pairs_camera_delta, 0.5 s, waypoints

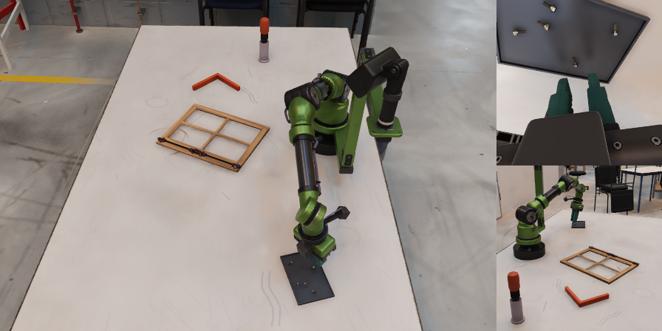R 176 235 1199, 18 59 79, -67 -51 54, 22. Camera 1043, -1 -72 -69

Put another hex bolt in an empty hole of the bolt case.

position x=+0 y=+7 z=+5 rotation rx=-0.5 ry=-0.4 rz=-0.3
